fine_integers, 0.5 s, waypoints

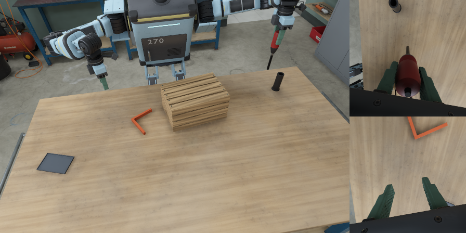R 429 -331 266, -1 0 -100, 94 35 -1, 52. L 421 502 388, 0 0 -100, 100 -8 0, 37. Base. Camera 1332 -90 931, -68 7 -73, 15 99 -4
42949,-33093,26589,-17904,-25749,78,5216,42101,50193,38758,23042,21330,-7,3652,0,0,0

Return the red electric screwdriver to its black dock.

42938,-33066,26597,-17905,-25752,78,5216,34061,64506,29475,23059,21356,91,46,1,13,1
